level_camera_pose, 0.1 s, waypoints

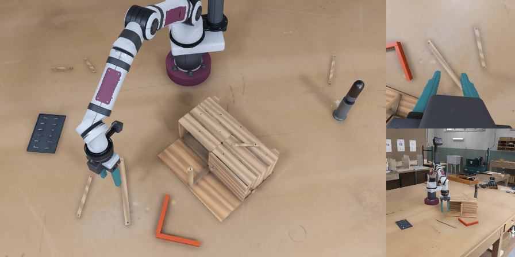R -245 959 383, -2 100 -10, -86 3 50, 40. Camera 1090, -1 87 49, 100 1 0
R439740346498600490414503550040

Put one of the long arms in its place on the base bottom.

R424751343497599488405501531040
